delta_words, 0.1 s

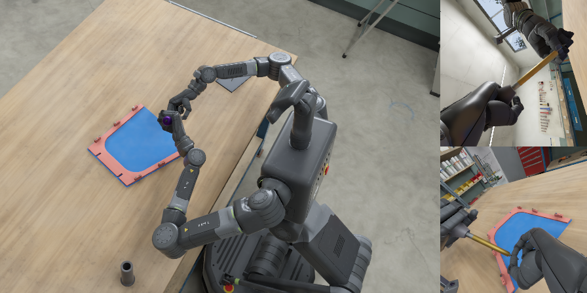R 18 1527 1220, 3 49 -87, -97 22 9, 0, tips 18 42 105, 19 53 107, 7 45 62, -10 43 56, -22 42 51. L -68 1414 1148, -94 6 34, -26 53 -81, 0, tips 35 -62 104, 20 -35 71, 5 -34 71, -9 -30 67, -21 -29 65. Base. Camera 1631, 10 80 59, 99 -12 0

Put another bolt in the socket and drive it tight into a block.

R right 0t504517487i503486490m500500500r500500500l501500501 L right 2 tipaway 0t499498499i501491487m500491486r499489484l499490483 B500500500
